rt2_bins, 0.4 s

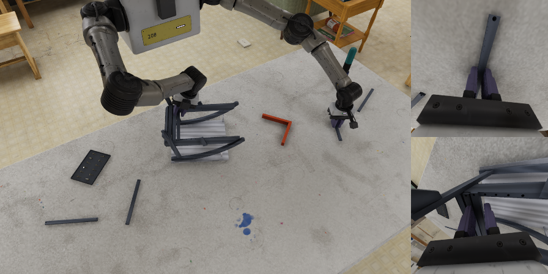R 286 -69 137, -17 -35 -92, 41 83 -39, 20. L 590 536 13, 0 -1 -100, -51 -86 1, 12. Base. Camera 1137 -409 1064, -56 30 -77, 49 87 -2

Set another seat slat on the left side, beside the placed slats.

0 129 129 130 128 128 128 200 127 128 131 128 128 128 254 128 128 128
